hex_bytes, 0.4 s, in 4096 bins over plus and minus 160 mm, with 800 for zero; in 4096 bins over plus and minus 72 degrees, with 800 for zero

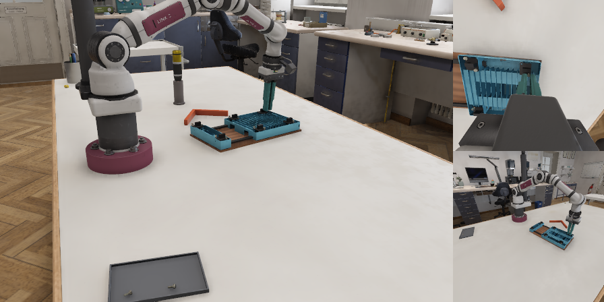R 139 369 1304, -6 99 9, 82 0 57, 6. Camera 1186, 0 38 93, 100 0 0

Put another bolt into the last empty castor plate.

7FE80281D800800800F3A
